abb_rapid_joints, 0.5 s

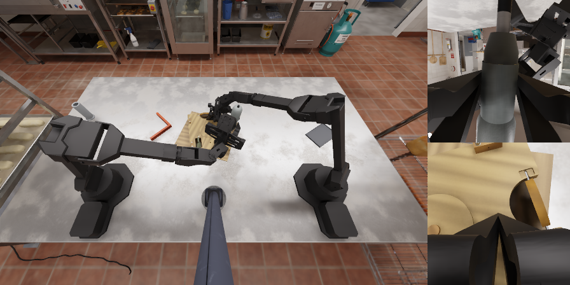R joints 49 37 75 31 43 -56, 401 29 809, 4 58 -82, 100 -7 0, 0. L joints 87 26 89 -93 57 -71, 264 -80 958, 86 -46 -20, 48 88 7, 29. Head 0 60. Camera -93 0 1412, 50 0 -87, 0 -100 0
T_ROB_R: MoveAbsJ [48.8,37.4,75.1,31.3,42.7,-55.8], vmax, fine, tool0;
T_ROB_R: g_MoveTo 0.0;
T_ROB_L: MoveAbsJ [86.5,26.5,89.2,-92.6,56.8,-70.8], vmax, fine, tool0;
T_ROB_L: g_MoveTo 29.3;
Set_head [0.0,59.9];

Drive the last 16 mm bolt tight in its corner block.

T_ROB_L: MoveAbsJ [86.4,26.5,89.8,-93.5,55.8,-70.5], vmax, fine, tool0;
T_ROB_L: g_MoveTo 19.3;
